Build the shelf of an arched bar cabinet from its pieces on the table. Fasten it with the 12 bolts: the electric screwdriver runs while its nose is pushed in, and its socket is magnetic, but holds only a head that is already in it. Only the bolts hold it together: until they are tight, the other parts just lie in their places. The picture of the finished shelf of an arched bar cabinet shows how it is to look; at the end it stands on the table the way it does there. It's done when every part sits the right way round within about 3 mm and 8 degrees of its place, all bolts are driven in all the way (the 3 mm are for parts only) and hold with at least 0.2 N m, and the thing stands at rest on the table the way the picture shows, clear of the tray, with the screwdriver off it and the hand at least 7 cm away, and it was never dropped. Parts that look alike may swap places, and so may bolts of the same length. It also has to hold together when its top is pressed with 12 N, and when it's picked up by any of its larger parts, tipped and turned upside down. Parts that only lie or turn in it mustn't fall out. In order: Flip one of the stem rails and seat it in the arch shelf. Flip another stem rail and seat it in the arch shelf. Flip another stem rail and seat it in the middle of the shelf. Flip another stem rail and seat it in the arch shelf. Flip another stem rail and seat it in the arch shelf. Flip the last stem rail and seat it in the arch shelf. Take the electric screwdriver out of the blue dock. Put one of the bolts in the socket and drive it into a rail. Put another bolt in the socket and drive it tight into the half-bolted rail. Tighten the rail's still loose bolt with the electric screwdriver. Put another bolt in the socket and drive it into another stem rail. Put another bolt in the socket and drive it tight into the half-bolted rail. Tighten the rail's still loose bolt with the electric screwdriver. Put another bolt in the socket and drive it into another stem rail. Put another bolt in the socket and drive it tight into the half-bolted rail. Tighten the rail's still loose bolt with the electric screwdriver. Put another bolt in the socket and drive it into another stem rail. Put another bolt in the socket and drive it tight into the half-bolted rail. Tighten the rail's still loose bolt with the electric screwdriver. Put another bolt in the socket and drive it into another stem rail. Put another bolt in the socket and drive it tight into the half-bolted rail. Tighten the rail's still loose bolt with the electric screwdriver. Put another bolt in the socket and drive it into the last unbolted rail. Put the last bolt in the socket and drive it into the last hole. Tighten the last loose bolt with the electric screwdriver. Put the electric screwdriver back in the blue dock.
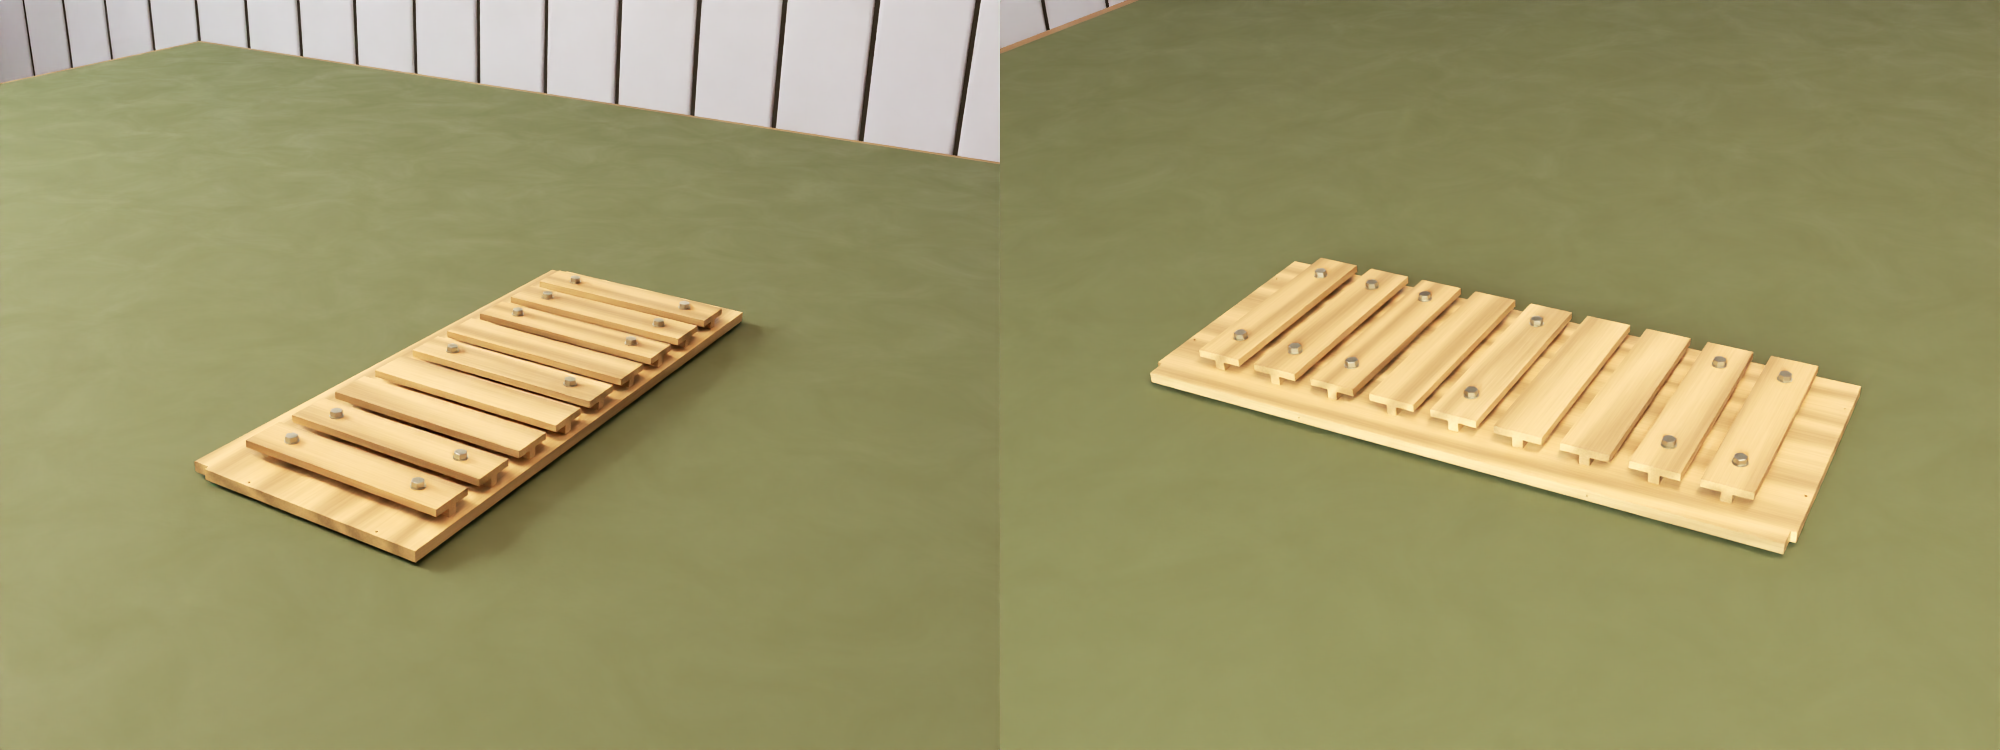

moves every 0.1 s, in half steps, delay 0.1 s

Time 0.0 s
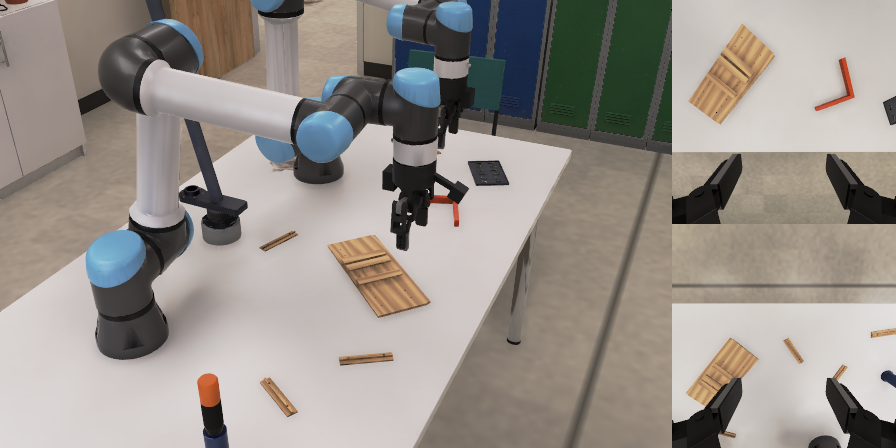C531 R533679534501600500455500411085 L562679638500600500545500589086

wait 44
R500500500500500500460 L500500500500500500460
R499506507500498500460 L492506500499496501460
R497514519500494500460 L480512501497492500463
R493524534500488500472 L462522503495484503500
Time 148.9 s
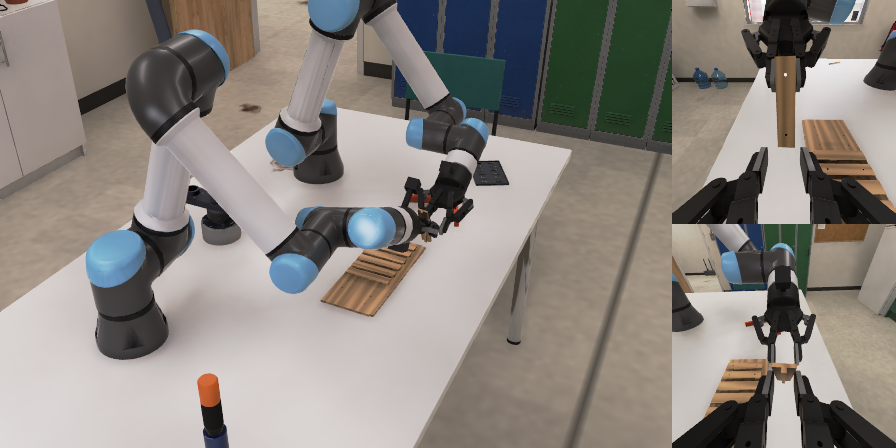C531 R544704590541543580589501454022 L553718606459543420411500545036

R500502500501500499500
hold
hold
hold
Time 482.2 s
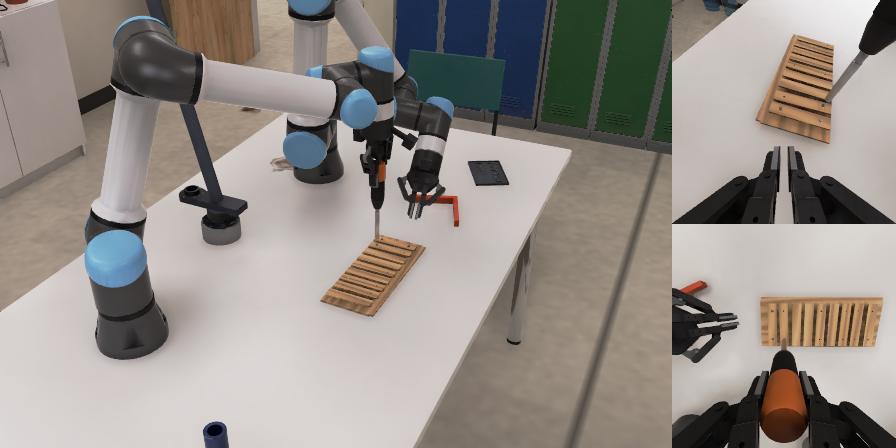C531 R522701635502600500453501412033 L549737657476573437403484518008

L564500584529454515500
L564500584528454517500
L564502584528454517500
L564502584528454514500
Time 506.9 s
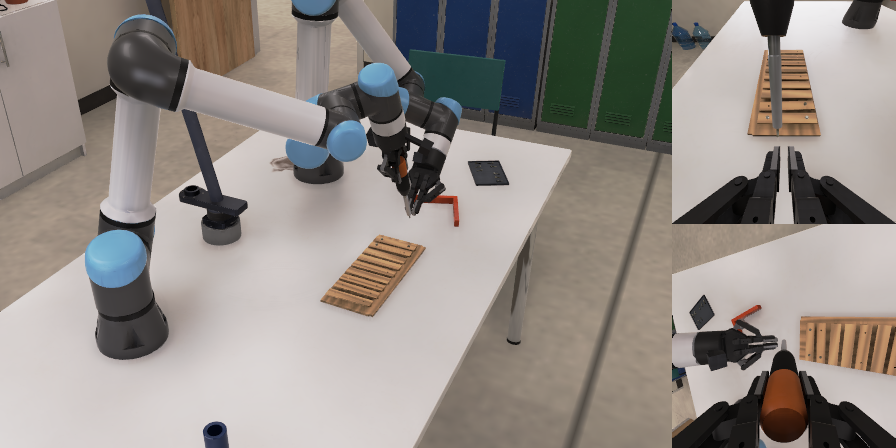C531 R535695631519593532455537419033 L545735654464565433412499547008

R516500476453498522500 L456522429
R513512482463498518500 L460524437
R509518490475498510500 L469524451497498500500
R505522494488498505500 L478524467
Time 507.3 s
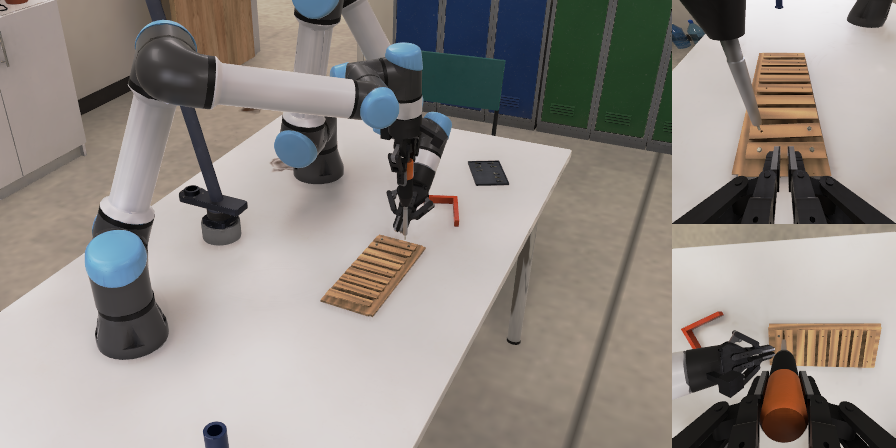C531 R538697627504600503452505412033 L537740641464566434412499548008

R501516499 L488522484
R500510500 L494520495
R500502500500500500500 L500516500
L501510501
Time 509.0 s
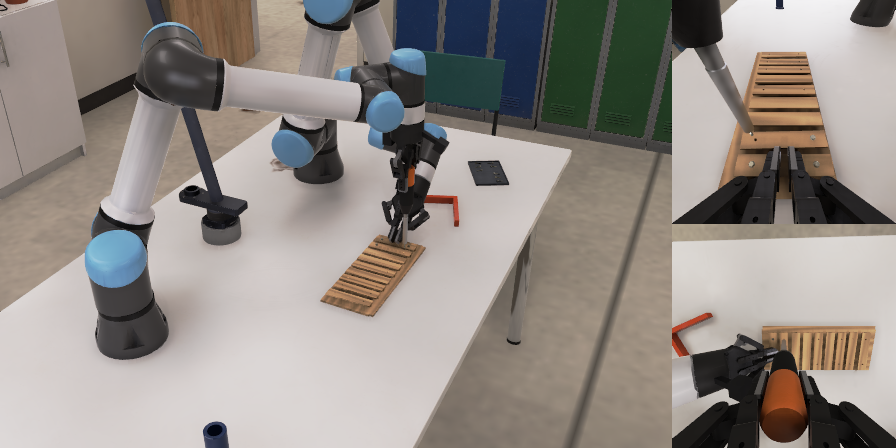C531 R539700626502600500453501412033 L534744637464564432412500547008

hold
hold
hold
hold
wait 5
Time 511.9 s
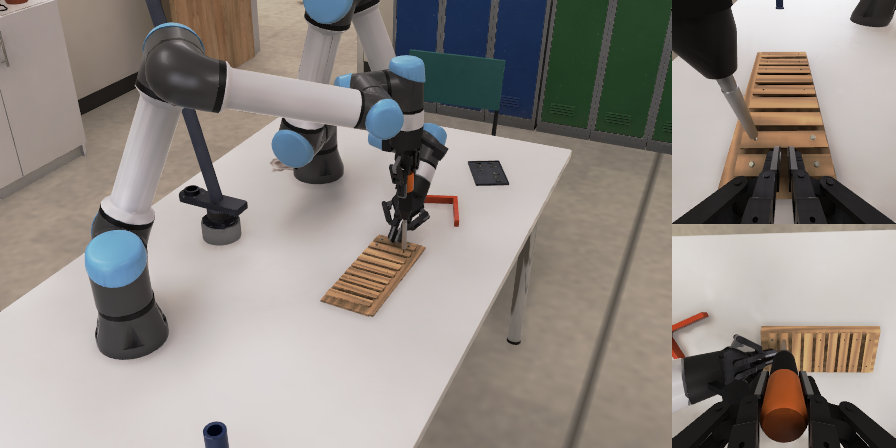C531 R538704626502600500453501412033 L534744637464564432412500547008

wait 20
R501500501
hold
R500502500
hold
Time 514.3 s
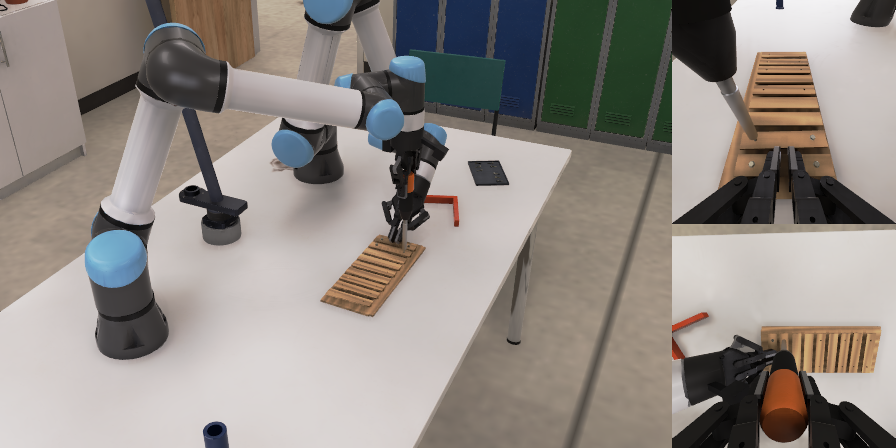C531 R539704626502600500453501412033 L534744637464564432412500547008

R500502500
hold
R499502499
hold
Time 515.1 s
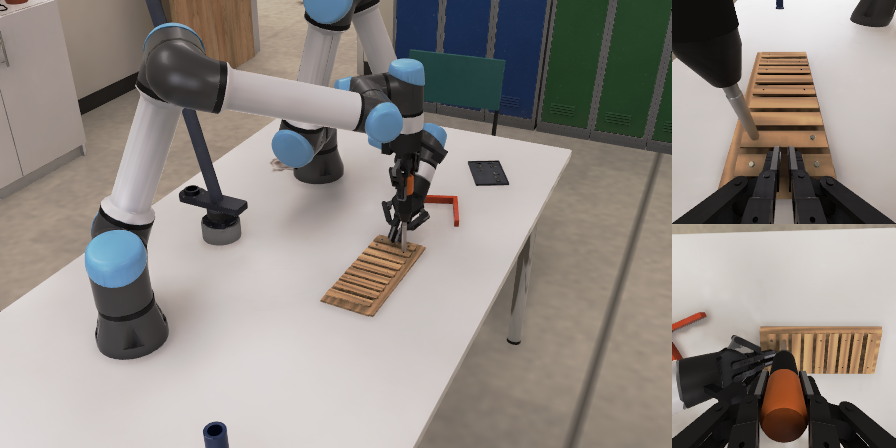C531 R538705626502600500453501412033 L534744637464564432412500547008

R496504502
R497504500
R498504496
R504504496
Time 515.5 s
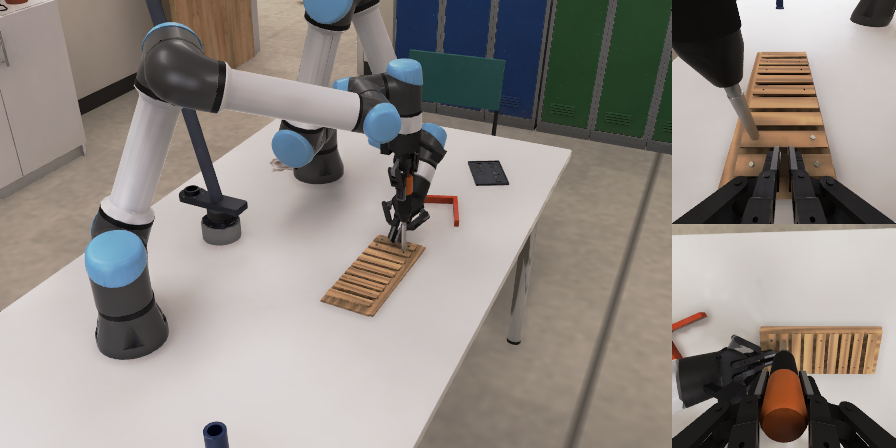C531 R538706626503600500453501412033 L534744637464564432412500547008

R505504497499500501500
R506502500
R504502501
R503504503
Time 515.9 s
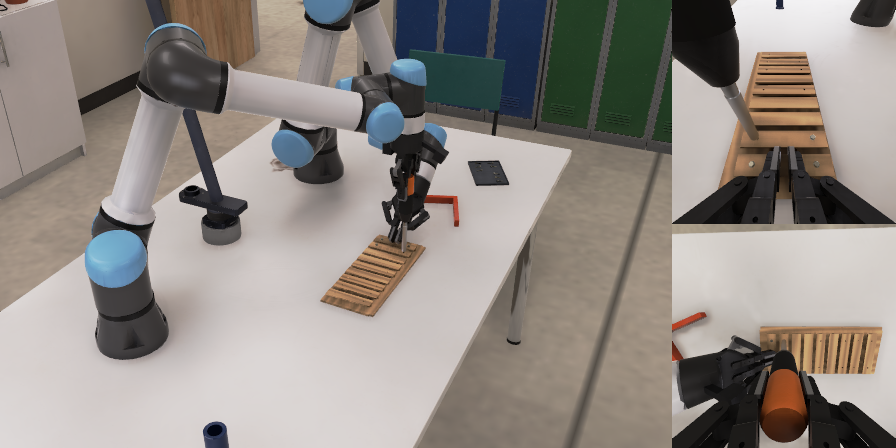C531 R539705626501600500453501412033 L534744637464564432412500547008

R500504506
R497504503
hold
R497504497
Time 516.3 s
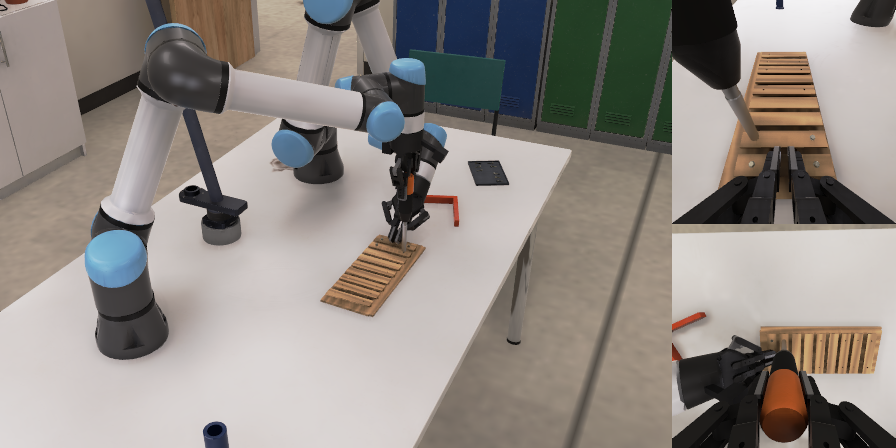C531 R538706626502600499453500412033 L534744637464564432412500547008

hold
R500504497
R503504497
hold
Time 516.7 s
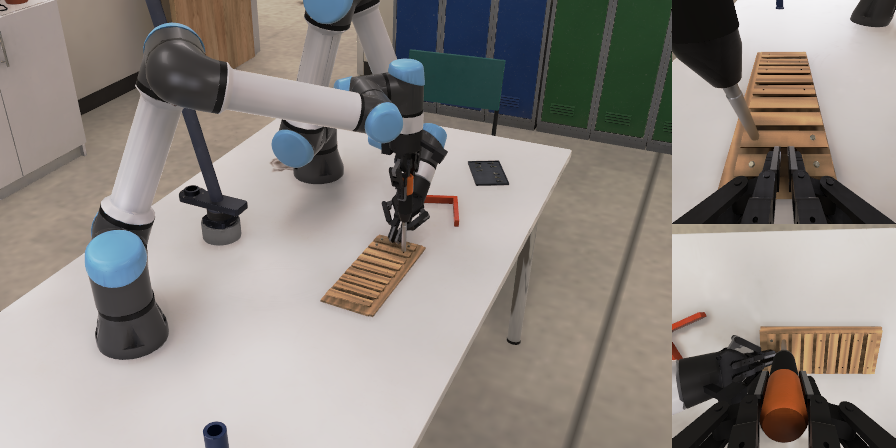C531 R538706626502600500453501412033 L534744637464564432412500547008

R501504501
hold
hold
R500506500
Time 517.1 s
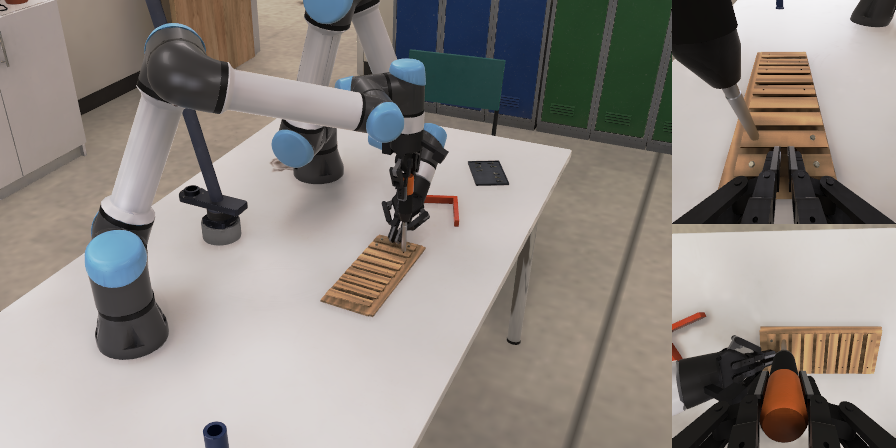C531 R538706626502600500453500412033 L534744637464564432412500547008

hold
R500506500
R500506500
R500508500
hold
R500508500
R500510500
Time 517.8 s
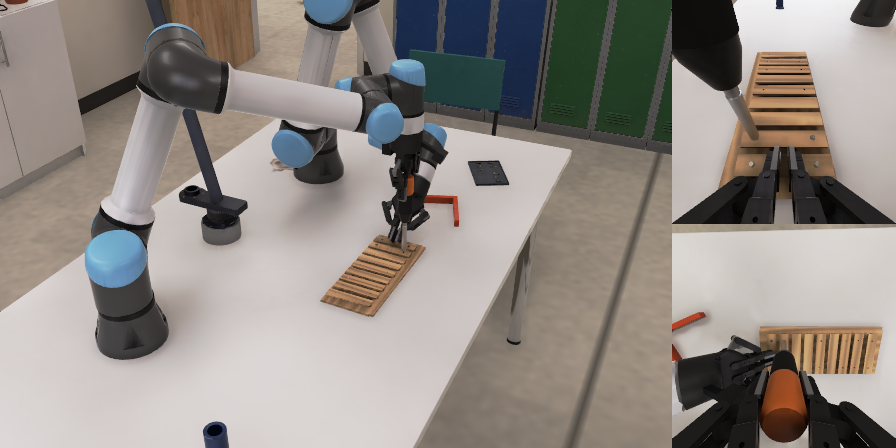C531 R538706626502600500453500412033 L534744637464564432412500547008

hold
R500510500
hold
R501510499
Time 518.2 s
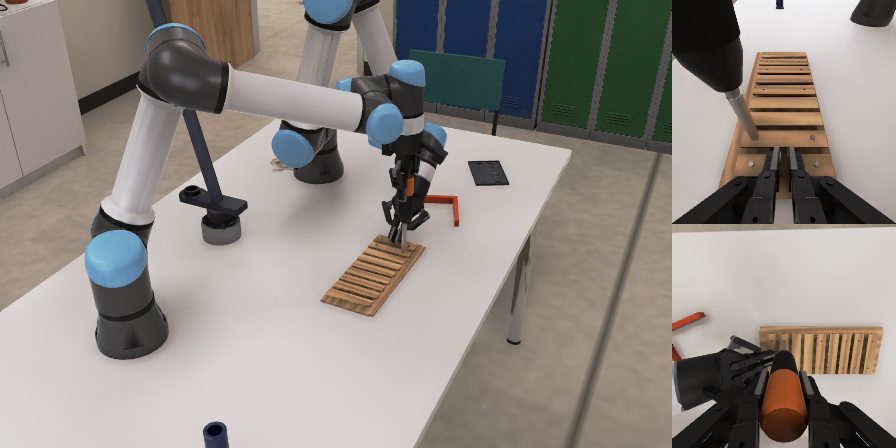C531 R538706626502600500453500412033 L534744637464564432412500547008

R501510499
R500512500
hold
R500512500
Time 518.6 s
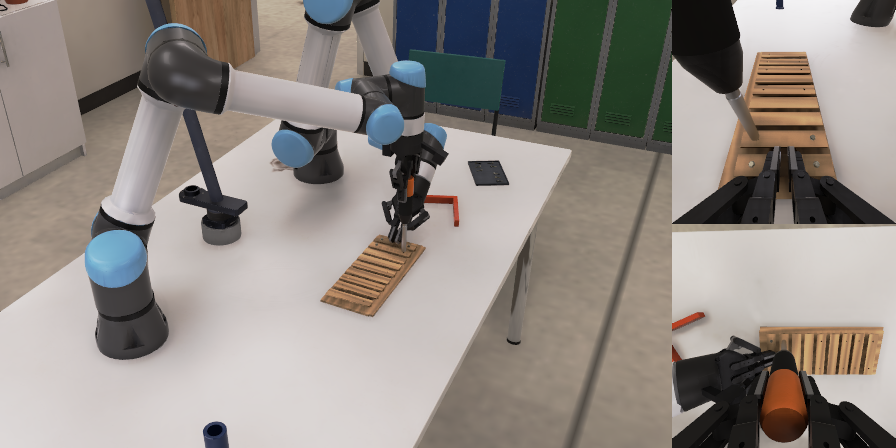C531 R538707626502600500453500412033 L534744637464564432412500547008

hold
R500514500
hold
hold
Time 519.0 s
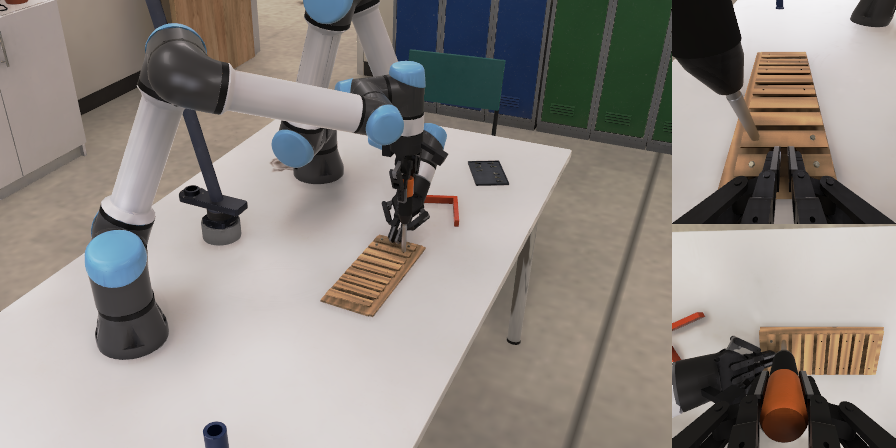C531 R538707626502600500453500412033 L534744637464564432412500547008

hold
hold
hold
hold
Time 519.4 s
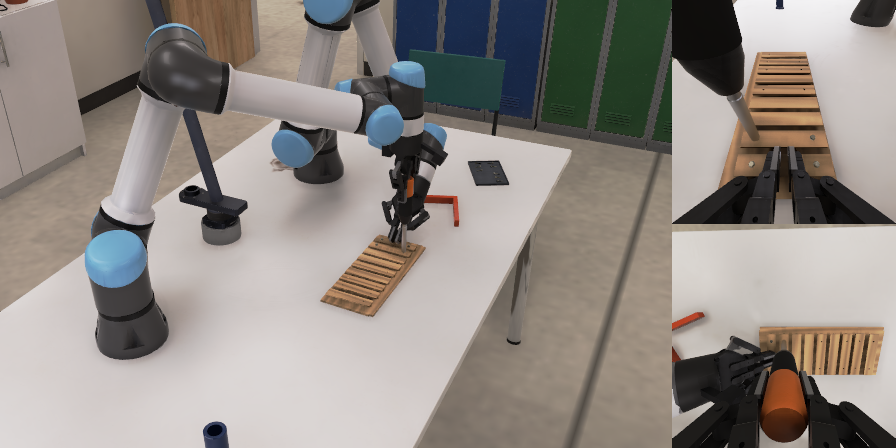C531 R538707626502600500453500412033 L534744637464564432412500547008

hold
hold
hold
hold
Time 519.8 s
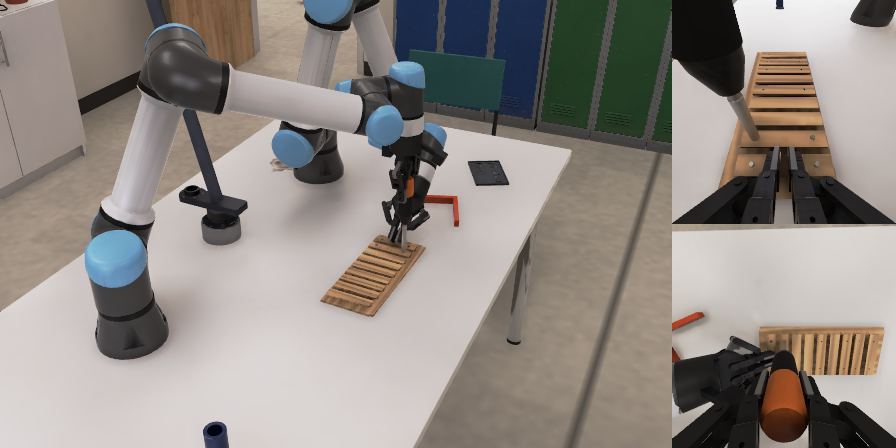C531 R538707626502600500453500412033 L534744637464564432412500547008

hold
hold
hold
hold
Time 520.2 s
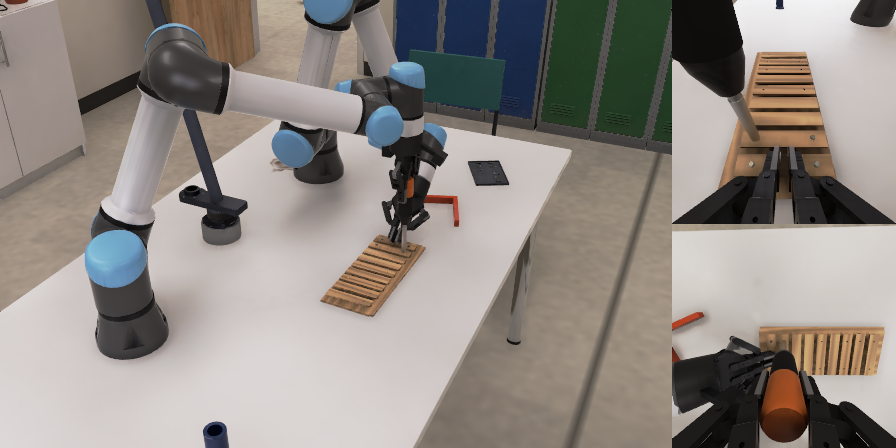C531 R538707626502600500453500412033 L534744637464564432412500547008

hold
hold
hold
hold
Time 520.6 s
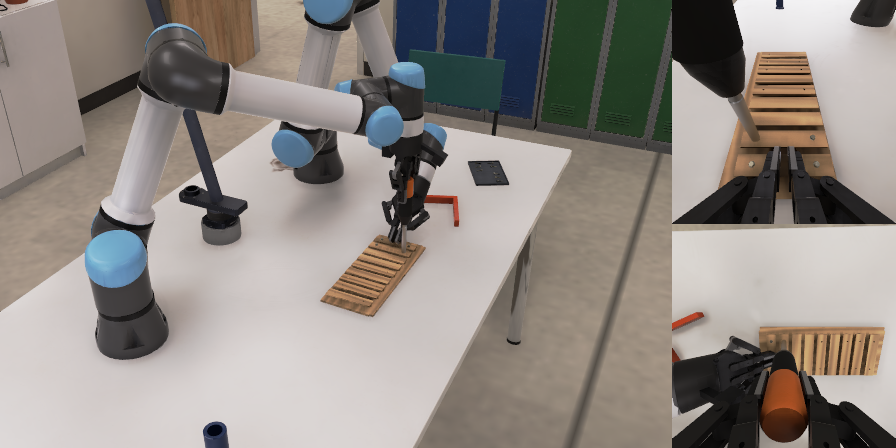C531 R538707626502600500453500412033 L534744637464564432412500547008

hold
hold
hold
hold
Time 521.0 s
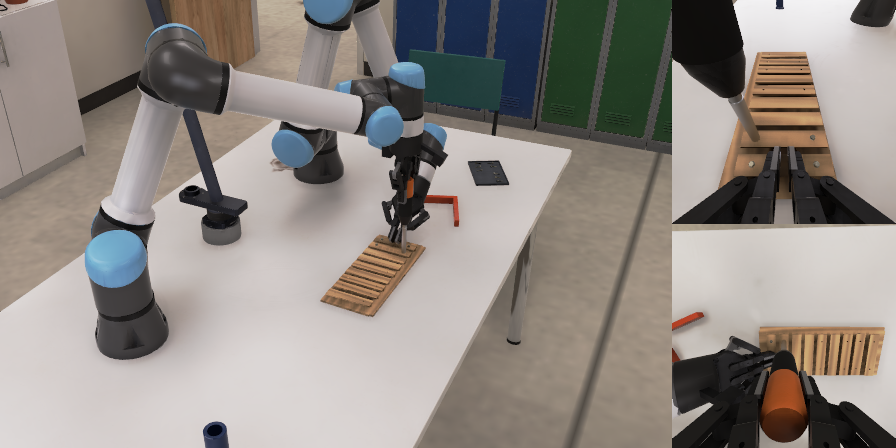C531 R538708626502600500453500412033 L534744637464564432412500547008

hold
hold
hold
hold
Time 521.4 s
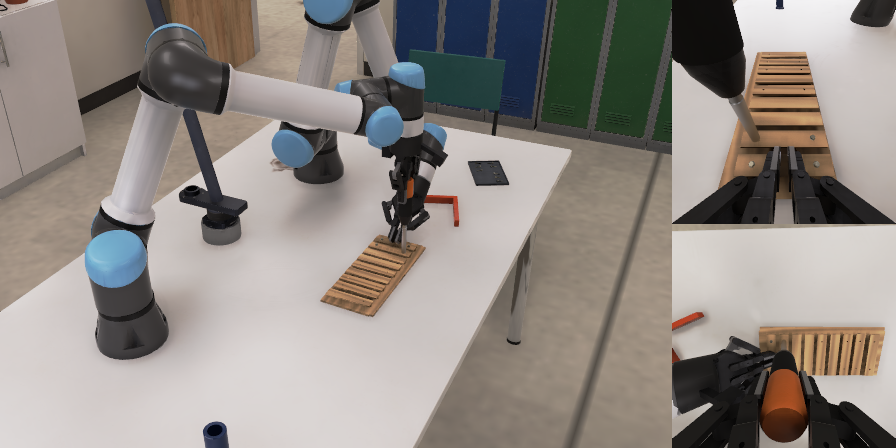C531 R538708626502600500453500412033 L534744637464564432412500547008

hold
hold
hold
hold
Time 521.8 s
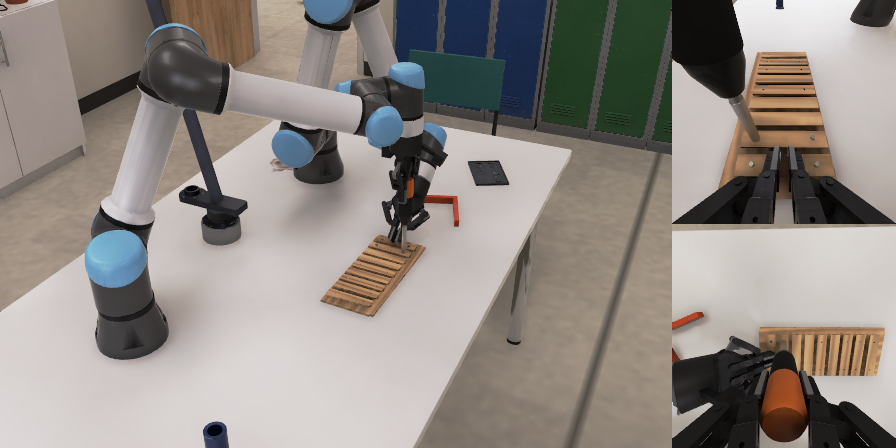C531 R538708626502600499453500412033 L534744637464564432412500547008

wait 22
R500506500
R501504499
R501500499
R500494500
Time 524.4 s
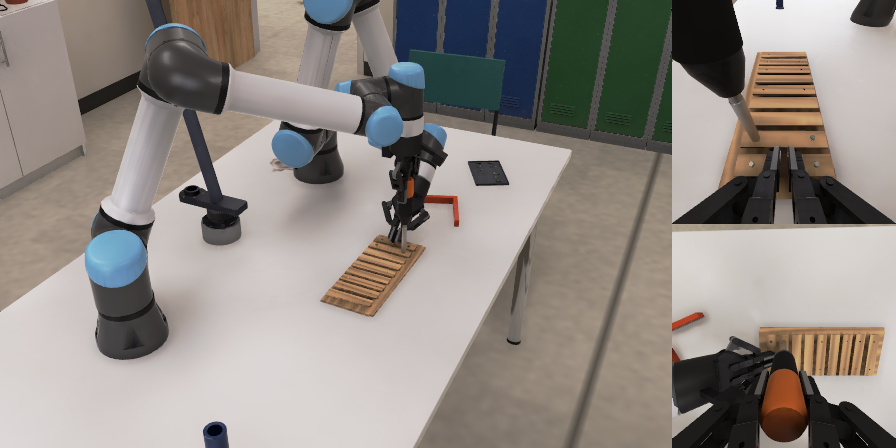C531 R538707626502600500453500412033 L534744637464564432412500547008

R497488500
R495478503
R488470505
R478472513
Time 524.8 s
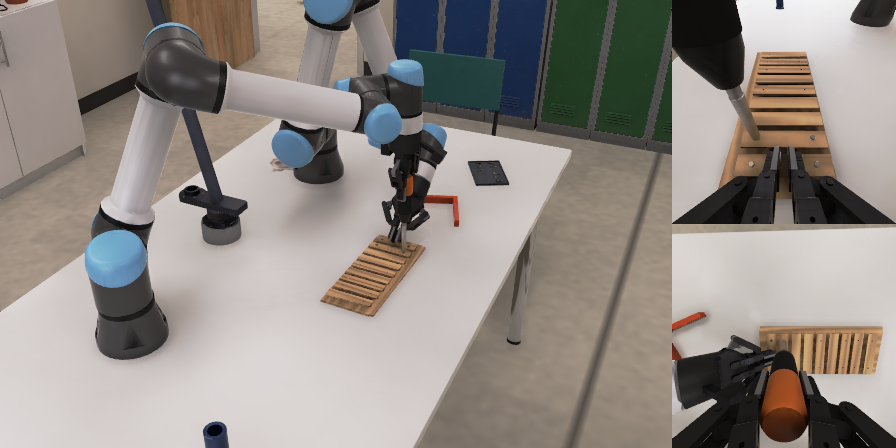C531 R538705626502600500453501412033 L534744637464564432412500547008

R464482519 L499512501
R452492524
R449498527
R455502524
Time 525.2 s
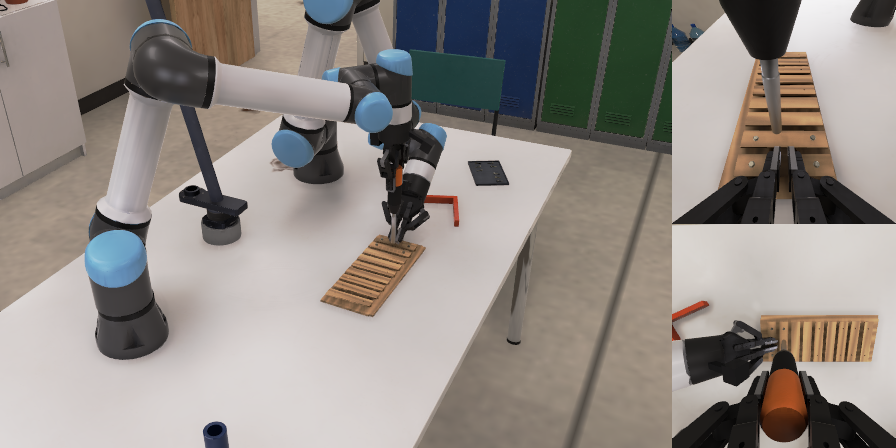C531 R530701630502600500453501412033 L534744637464564432412500547008

R467502516
R479504511
R489504506
hold
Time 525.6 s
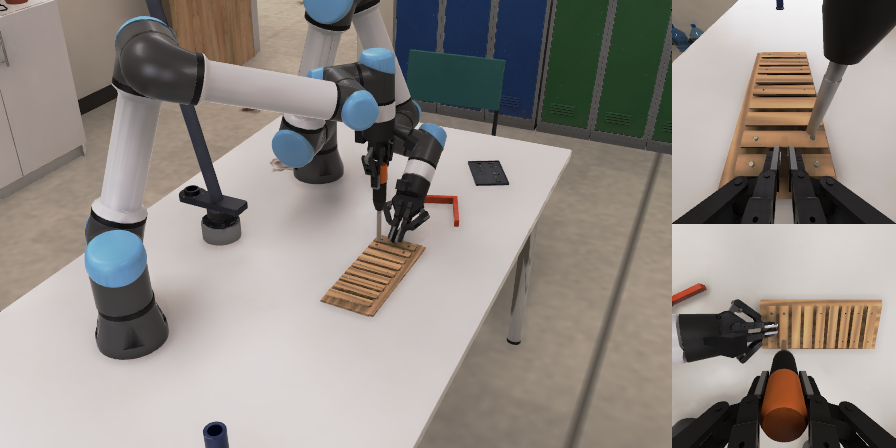C531 R523702634502600499453501412033 L534744637464564432412500547008

hold
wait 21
R500500500
R500502500
R499506501
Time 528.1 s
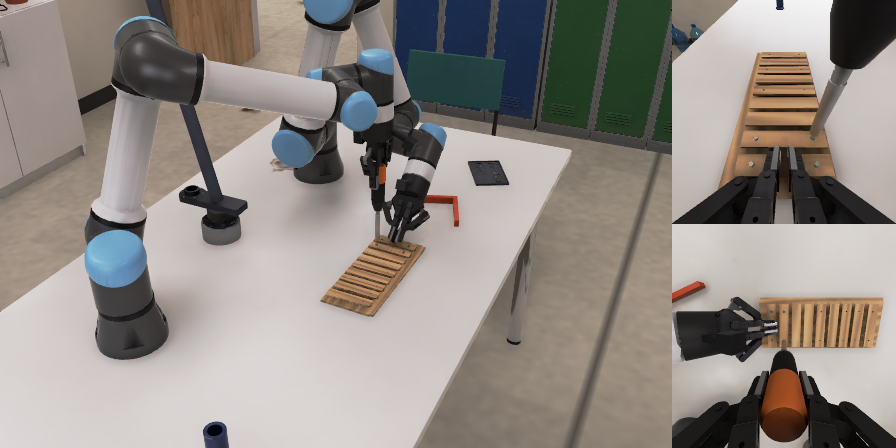C531 R523703634502600500453501412033 L534744637464564432412500547008

R499510501
R500510500
R500508500
R499506499
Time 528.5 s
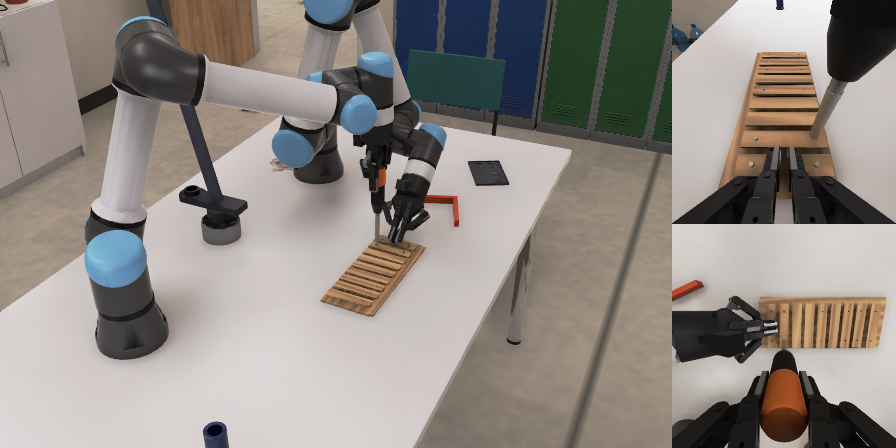C531 R522705635502600500453501412033 L534744637464564432412500547008

R499506499
R501506499
R501506499
R500504500
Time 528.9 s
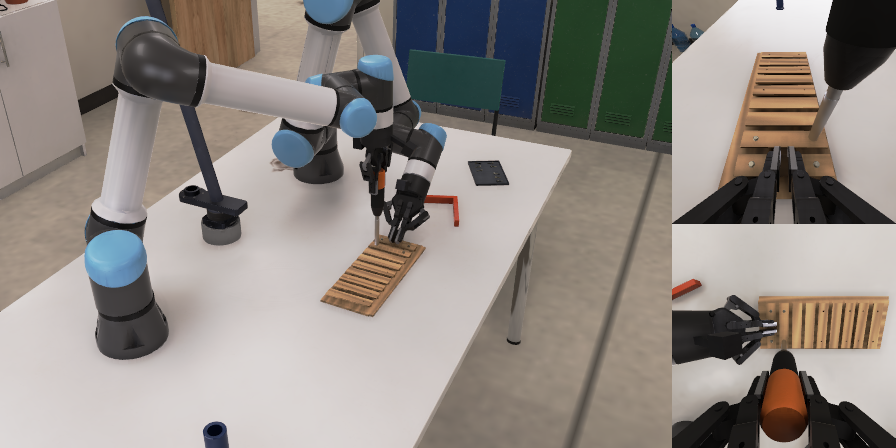C531 R522706634502600500453501412033 L534744637464564432412500547008

R500506500
R500508500
hold
R500508500
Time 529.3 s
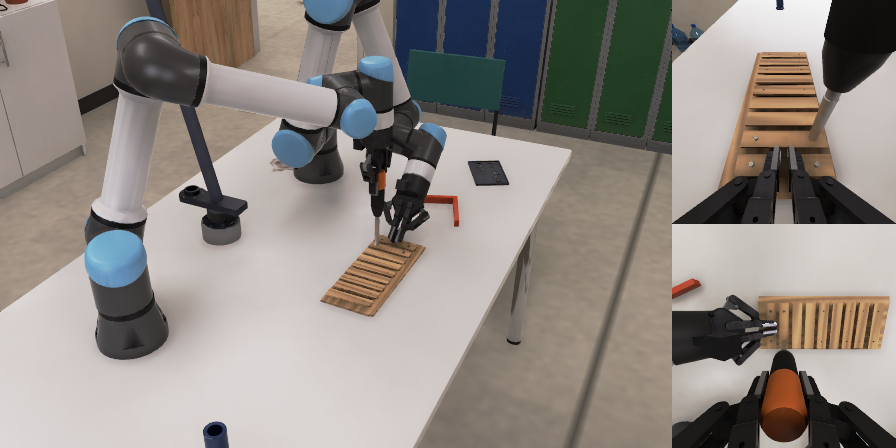C531 R522707634502600500453501412033 L534744637464564432412500547008

hold
R500508500
R500508500
R500510500
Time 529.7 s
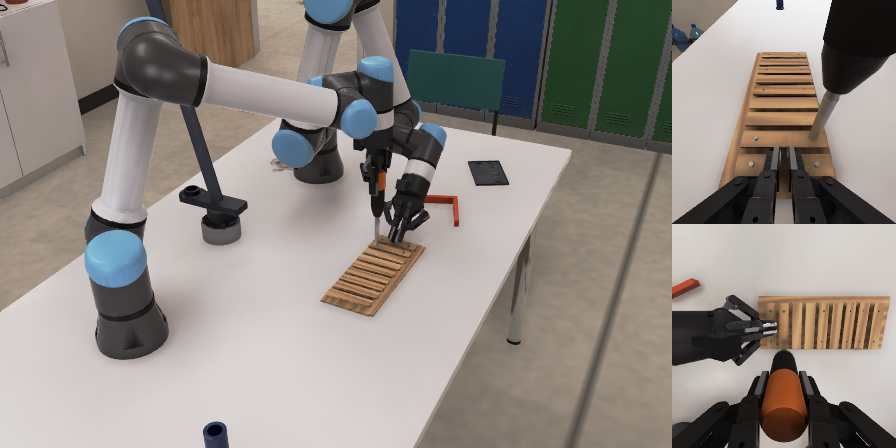C531 R522707635502600500453500412033 L534744637464564432412500547008

hold
R500510500
hold
R500510500
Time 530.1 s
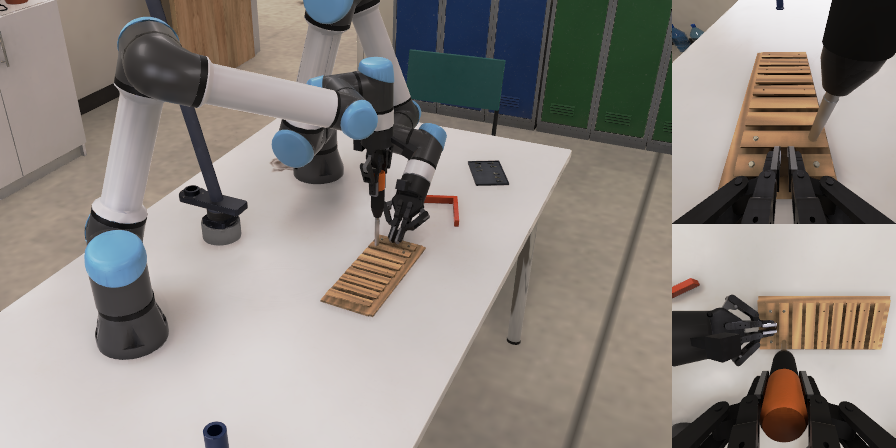C531 R522707635502600500453500412033 L534744637464564432412500547008

hold
hold
hold
hold
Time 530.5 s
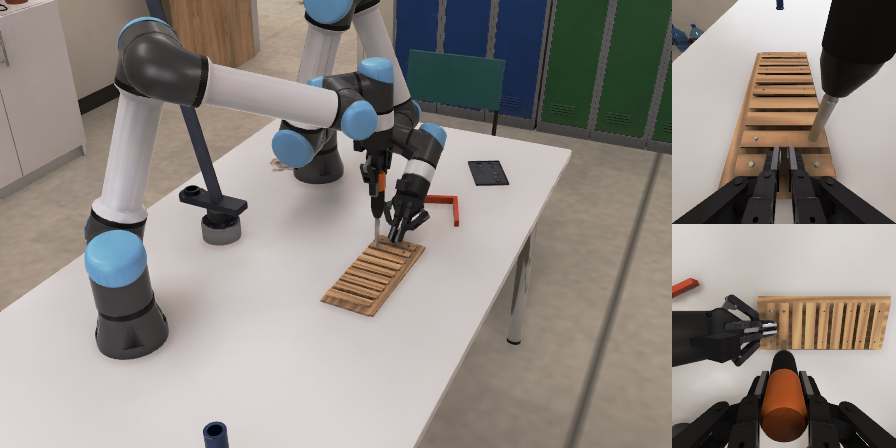C531 R522708635502600500453500412033 L534744637464564432412500547008

hold
hold
hold
hold
